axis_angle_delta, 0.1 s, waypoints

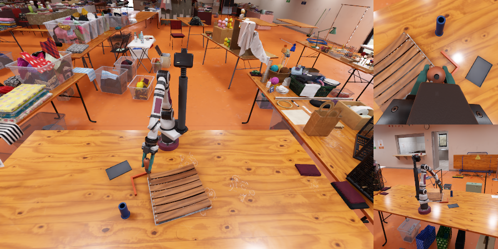R 336 185 188, 40 11 -91, 26 -97 -1, 34. Camera 667 728 979, -61 -50 -62, -66 75 5

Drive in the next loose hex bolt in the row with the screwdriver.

position: -0.1 0.1 0.6; rotation: -0.81 -0.59 -0.02 0.7; gripper: 0.0
